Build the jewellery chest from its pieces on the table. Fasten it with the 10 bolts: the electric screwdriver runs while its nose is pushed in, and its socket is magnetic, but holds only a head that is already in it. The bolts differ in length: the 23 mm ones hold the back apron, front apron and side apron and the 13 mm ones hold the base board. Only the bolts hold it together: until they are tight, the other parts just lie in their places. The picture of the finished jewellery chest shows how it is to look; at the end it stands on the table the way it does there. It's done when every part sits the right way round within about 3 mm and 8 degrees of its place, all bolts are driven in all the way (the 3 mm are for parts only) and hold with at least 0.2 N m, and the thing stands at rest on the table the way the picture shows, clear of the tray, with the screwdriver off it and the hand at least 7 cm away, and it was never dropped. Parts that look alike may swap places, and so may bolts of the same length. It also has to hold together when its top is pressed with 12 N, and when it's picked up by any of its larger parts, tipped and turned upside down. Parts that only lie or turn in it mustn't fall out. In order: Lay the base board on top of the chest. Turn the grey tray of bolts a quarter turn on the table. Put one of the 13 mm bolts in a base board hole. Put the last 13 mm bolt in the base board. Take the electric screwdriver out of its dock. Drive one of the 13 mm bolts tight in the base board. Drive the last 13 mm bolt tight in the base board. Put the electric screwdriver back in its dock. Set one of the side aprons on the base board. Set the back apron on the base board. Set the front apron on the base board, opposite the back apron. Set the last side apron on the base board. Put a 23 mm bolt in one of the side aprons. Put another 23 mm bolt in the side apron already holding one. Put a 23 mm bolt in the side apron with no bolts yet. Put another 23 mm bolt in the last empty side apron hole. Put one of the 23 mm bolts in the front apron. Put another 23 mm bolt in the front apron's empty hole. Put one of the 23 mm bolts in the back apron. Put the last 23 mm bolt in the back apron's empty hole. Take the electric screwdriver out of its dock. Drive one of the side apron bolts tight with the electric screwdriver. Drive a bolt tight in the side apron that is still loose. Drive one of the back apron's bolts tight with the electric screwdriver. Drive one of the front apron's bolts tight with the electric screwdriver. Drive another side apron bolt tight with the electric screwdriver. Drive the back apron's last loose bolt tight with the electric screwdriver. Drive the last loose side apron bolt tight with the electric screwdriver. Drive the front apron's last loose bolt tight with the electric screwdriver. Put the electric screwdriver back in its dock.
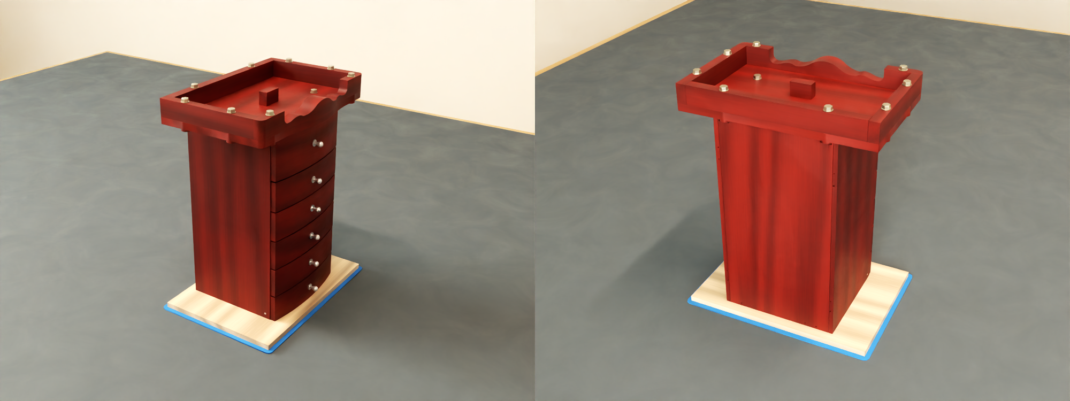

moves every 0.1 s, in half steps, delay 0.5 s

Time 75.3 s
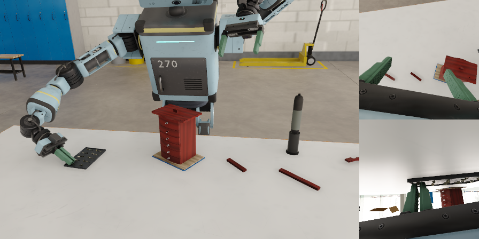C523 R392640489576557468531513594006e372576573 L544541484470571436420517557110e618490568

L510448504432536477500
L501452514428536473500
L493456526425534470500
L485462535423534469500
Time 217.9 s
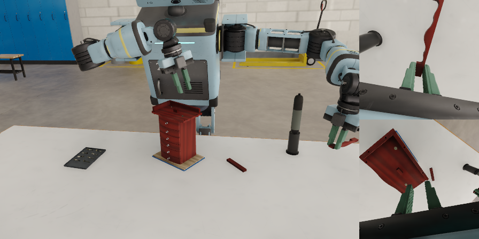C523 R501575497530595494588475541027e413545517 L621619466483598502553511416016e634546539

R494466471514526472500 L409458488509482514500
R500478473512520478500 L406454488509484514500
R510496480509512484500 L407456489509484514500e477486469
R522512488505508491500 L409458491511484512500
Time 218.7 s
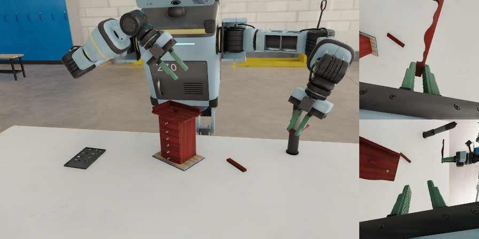C523 R499556481566574487573432490035e402553521 L581600457462592507569533436016e627543526

L402454504512486511500
L406452509513486512500
L407454511512484514500
L409460512513486512500e473486476
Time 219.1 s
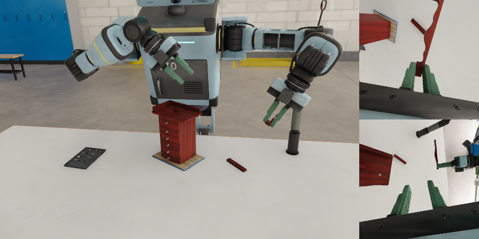C523 R504560479569571486569429486035e405555521 L561591456452588509573545448016e622541519

L407462516515486513500
R500500500 L408460519513486512500
R500492500499500499500 L415454517512488511500
R500504500 L426468519513490509500
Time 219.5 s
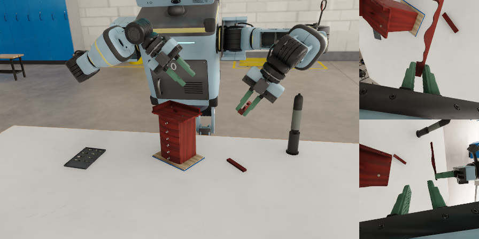C523 R504561479569571486569429486035e406556521 L539580456444582511574555461016e615538512

L443472516509492508500
L462480512506494505500
L481488507
hold
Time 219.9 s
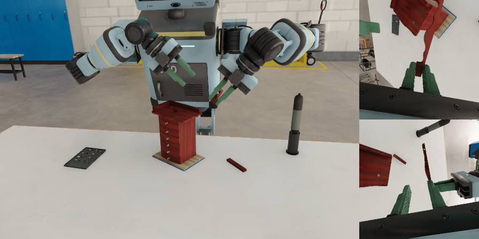C523 R504561478569571486569429486035e406557520 L518571459435575512572566476016e609535507

hold
hold
L500500500
hold
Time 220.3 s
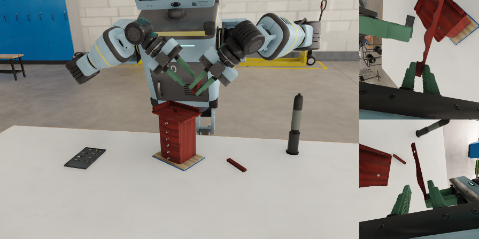C523 R504561478569571486569429486035e406557520 L505565463431571514569571485016e603533503

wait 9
R504502501
R511506502499500501500
R514510502499502501500
R516512501
R514512499
R511512497
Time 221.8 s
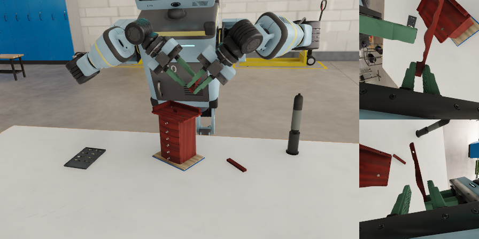C523 R504561478569571486569429486035e406557520 L505564463430570514569571486016e603533503

R507510498
R503506500
hold
hold
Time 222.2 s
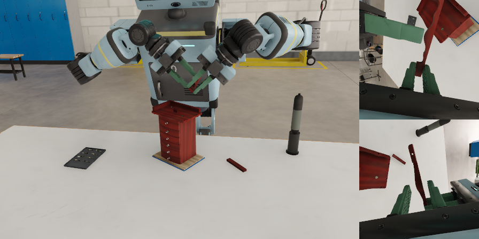C523 R507563479569571485570430486035e407558519 L505564463430570514569571486016e603533503

R500500500500500500465
hold
hold
hold
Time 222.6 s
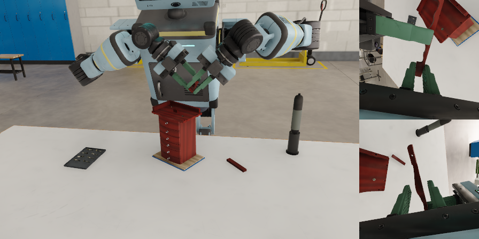C523 R509565478569571485570430486035e409559519 L505564463430570514569571486016e603533503

hold
hold
hold
hold
hold
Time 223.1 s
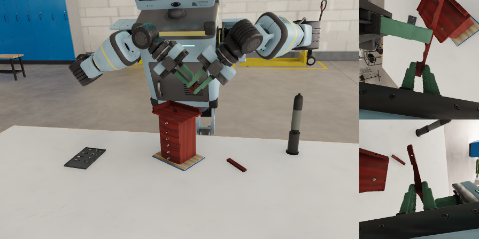C523 R509565478569571485569430486013e409559519 L505564463430570514569571486016e603533503

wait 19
L500500500500500500520
hold
hold
hold
hold
L507494498
L515484495
L525474493
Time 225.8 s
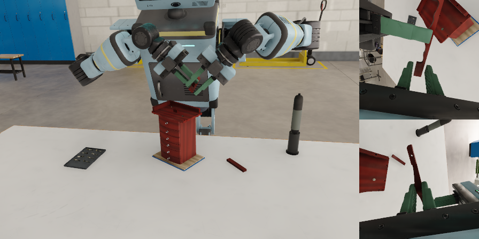C523 R509565478569571485570430486013e409559519 L505564463430570514569571486033e603533503

L532472494501498499500
L538488502504496493500
L543510518505494486500
R494504500497496506500 L547538529507488480500
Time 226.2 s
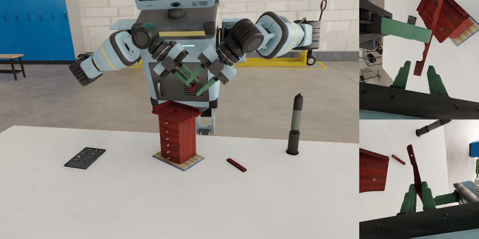C523 R509565478569571485570430486013e409559519 L506563463430570514569571486036e603533503

R486508504494492513500 L548564533509484475500
R475512510490484520500 L541582529510480471500
R465518515486474528500 L528588523508480470500e507500507
R460524515485468532500 L516594512507480471500
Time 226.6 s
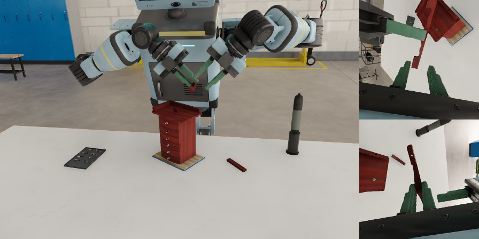C523 R509565478569571485569430486013e409559519 L513560463433573514572569489036e606531505

R458528514483464536500 L510596501506478470500
R457532515486462539500 L507600490506478470500
R456526516489460539500 L502598483504478471500e459506468
R456528516491458537500 L499598477501476472500
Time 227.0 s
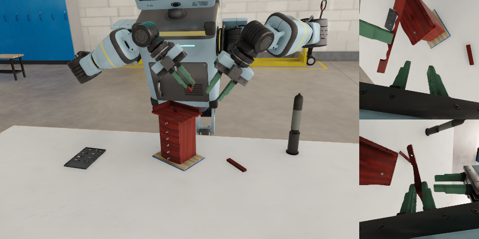C523 R505567480561578487578438497013e408556519 L523575470446584511584554503036e613532510

R458528516493458537500 L499592472500476473500
R461534516498458536500 L496590469500476473500
R468536514499456534500 L491584468497476473500e430514461
R477534511502460531500 L487578470496478475500
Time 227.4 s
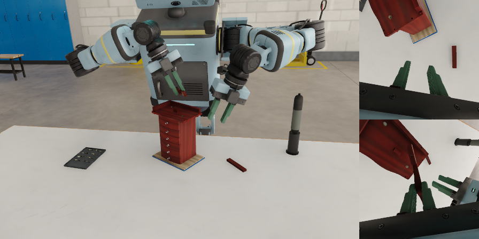C523 R495573483541591491589462527013e407550519 L525596469465593508592533520036e609534507

R483530507503468527500 L487570470496480478500
R492524503501478517500 L487552472496486483500
R496530502502490507500 L491540483498492490500
R499520501500496503500 L494522492498496496500
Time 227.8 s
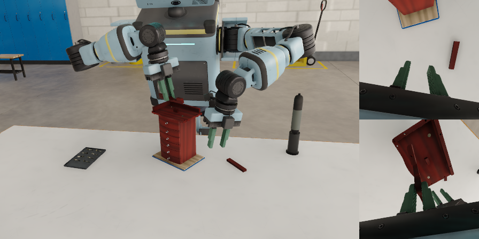C523 R486580487517599497581488557013e408546519 L524617463484599504592513537036e597537499

R499510501
R501502501500500500500 L500500500
L500500500500500500500
hold
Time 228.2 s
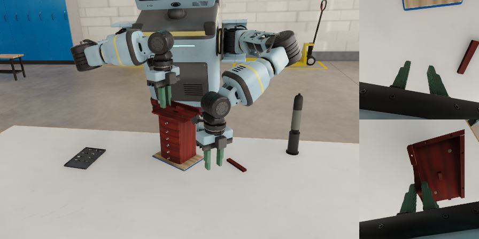C523 R483587488500600500568500573013e412546517 L521631457499600501587501549036e582542492

hold
hold
hold
hold
hold
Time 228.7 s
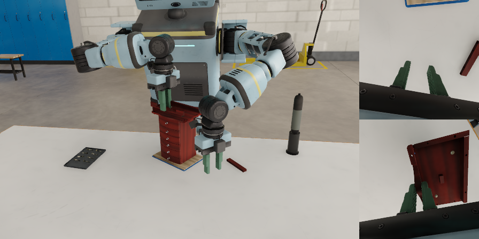C523 R483589489500600500568500574013e412547517 L521633456500600500587500550036e580543492

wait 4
R500502500
R500510500
R499520501503500500500
R501522501
R501518501
R501512501
R501508501
R501506501
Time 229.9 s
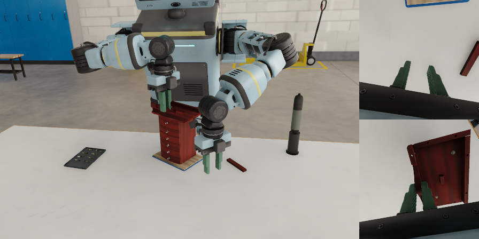C523 R483591489500600500568500574013e412547517 L521633456500600500587500550036e579543492

R500506503500500500500
R500506503
R500506500
hold
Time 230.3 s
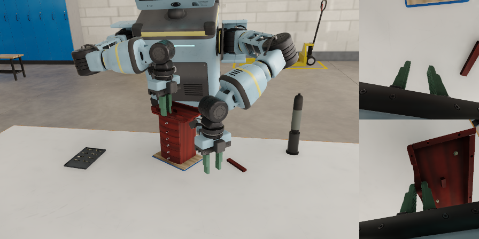C523 R483594489500600501568499574013e412550517 L521633456500600500587500550036e580543492

hold
R501506499
hold
hold
hold
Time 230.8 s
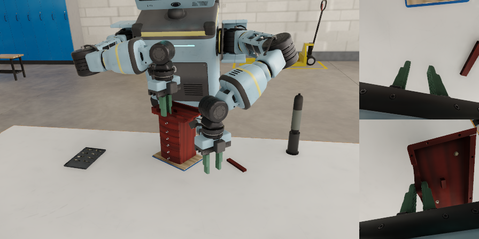C523 R483595489500600501568500573013e412550517 L521633456500600500587500550036e580543492

R501506501
hold
hold
hold
hold
hold
hold
hold
hold
hold
hold
hold
hold
hold
R500506500
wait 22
L506500508
L517502523
L529500542
L537494558e551478519
L546490568
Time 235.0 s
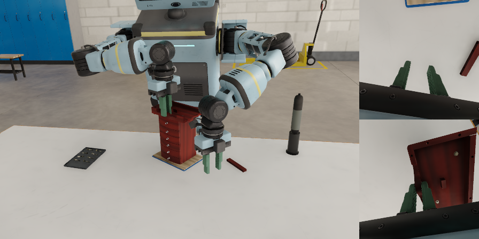C523 R483595489500600501568499573013e412550517 L521633456500600500587500550036e579543492

L555492574
L555502574
L547510567e564518533
L534520552
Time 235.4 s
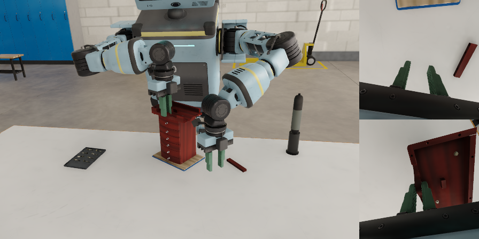C523 R483595489500600501568499574013e412550517 L524633461500600500587500550036e584542493

L522530533
L508532515
L503532506
L501526501
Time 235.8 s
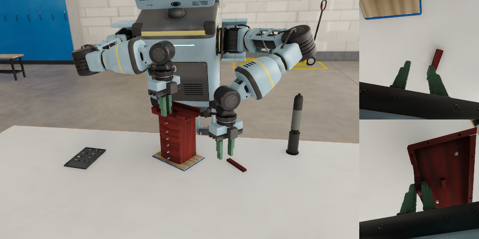C523 R483595489500600501568500574013e412550517 L535631477500600500587500550036e599539500

L501524499
L501516499
L500508500
hold
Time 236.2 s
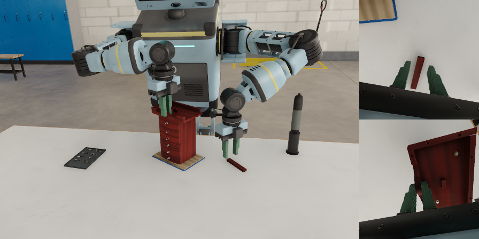C523 R483595489500600501568500574013e412550517 L540637485500600500587500550036e605544503

L500500500500500500464
hold
hold
hold
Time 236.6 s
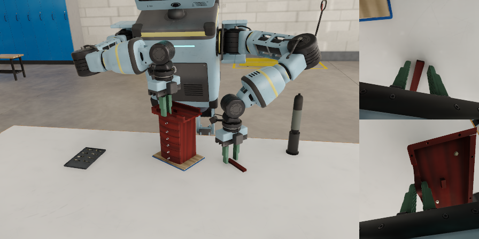C523 R483595489500600501568499574013e412550517 L541642486500600500587500550036e604546503

hold
hold
hold
hold
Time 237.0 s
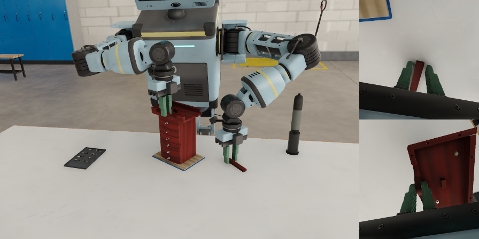C523 R483595489500600501568499574013e412550517 L541642486500600500587500550020e604547502

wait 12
R500506500500500500515
R500506500500500500513
hold
hold
R500498500
R500486500 L500490497
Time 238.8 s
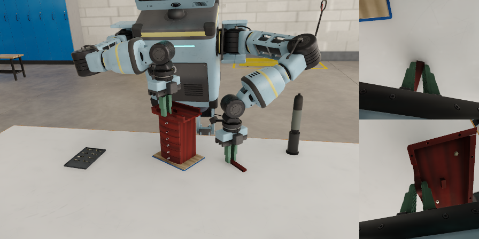C523 R483595489500600501568499574014e412550517 L541642486500600500587500550016e604547503

R501470499 L500476497
R503462497500506497500 L500466500500508503500
R506462497500512492505 L500466503502520504500
R512458495498522482500 L497464500500534506500e510476509
R519454490499532475500 L493462499500544508500
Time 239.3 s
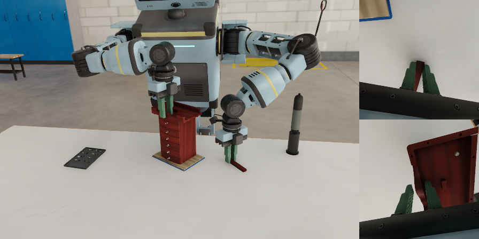C523 R483595489500600501568499574026e412551517 L541642486500600500587500550016e604546503

R525450487500538470500 L491460498501550511500
R529448486501542466500 L493464499501552511500
R529440483504544463500 L496460496498554511500
R525440485508542464505 L494462497495554512500
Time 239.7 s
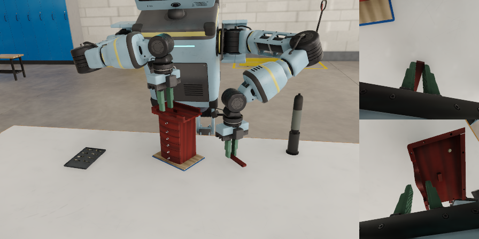C523 R484588489503600500571498570031e412547517 L541636485498600500590501543016e606544504

R521440486511540464500 L494462497495554512500e516486515
R518438486512540463500 L494460497495554512500
R515438486514538461500 L491458498494552513500
R515440489517536464500 L489458498492552515500
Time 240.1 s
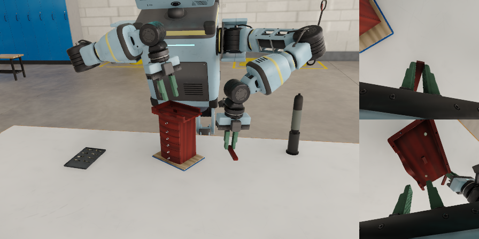C523 R489577486525597496585480548031e408546518 L539627485491600502599509508016e610539507

R518448489515530468500 L488458495491554513500
R519462488513522474500 L490460493489552512500
R523486489510514480500 L488462495488552513500e508490510
R528508493506510487500e511520494 L489462498488552513500
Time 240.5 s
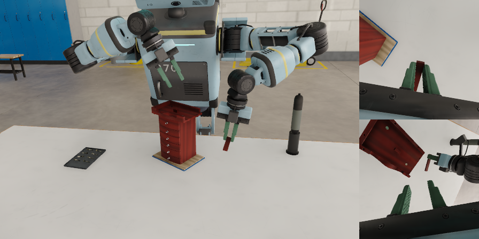C523 R494563483549587491587453517036e405547520 L538618484484599504593517467016e613537510

R529522494 L487462496487552515500e507494507
R527530494 L487464499487552515500
R518506498 L483452492484550515500
L484466497485550514500
